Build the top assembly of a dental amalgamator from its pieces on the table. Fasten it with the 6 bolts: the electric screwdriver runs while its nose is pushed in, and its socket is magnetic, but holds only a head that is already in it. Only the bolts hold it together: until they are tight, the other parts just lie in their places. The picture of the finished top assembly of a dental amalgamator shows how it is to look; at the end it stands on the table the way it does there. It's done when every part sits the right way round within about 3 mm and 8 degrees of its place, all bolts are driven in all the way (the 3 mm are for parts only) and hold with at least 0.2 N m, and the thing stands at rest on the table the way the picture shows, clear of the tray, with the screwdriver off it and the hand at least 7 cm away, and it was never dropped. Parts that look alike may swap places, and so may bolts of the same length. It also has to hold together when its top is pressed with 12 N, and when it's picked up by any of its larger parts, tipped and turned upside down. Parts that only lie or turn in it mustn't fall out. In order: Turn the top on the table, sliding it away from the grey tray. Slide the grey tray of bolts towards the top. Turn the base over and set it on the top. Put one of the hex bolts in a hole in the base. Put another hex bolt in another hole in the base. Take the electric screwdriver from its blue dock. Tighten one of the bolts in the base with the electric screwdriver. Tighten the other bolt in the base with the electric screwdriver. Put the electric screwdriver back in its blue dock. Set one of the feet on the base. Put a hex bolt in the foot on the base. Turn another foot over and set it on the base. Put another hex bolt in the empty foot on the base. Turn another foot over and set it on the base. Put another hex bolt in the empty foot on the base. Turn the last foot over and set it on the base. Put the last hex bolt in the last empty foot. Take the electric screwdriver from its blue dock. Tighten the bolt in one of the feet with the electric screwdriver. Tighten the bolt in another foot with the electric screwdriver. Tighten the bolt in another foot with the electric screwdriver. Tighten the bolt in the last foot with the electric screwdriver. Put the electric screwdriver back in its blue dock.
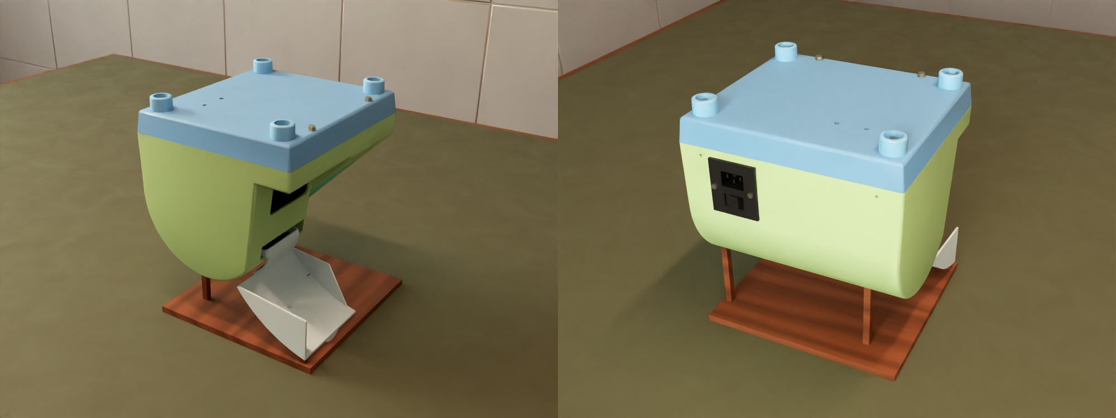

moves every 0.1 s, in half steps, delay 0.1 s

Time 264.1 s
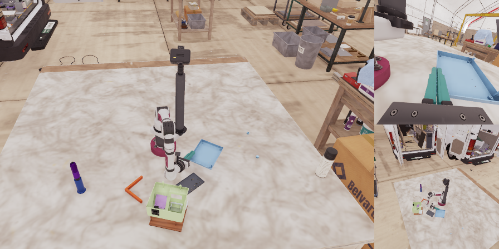C538 R518796558555513583584487447001

R412482468521526502500
R406490464521524503500
R404496467517522503500
R402500474512524503500
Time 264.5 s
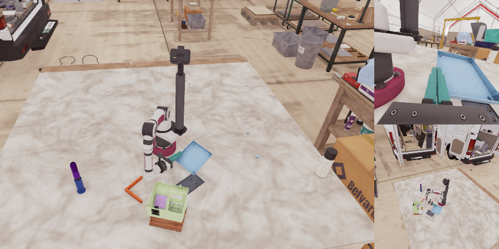C538 R499792551571503571571497429001

R399504482509524505500
R401506490503526507500
R407504499499530507500
R417504507495532509500
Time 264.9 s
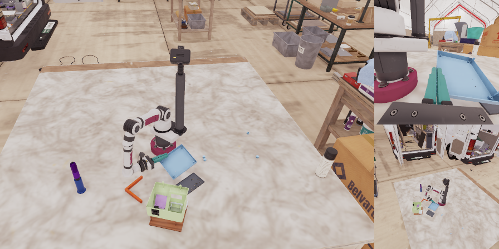C538 R478793548584504554554503416001

R431506512492532510500
R436506514492532510500
R436508514492532510500
R435508512492534510500
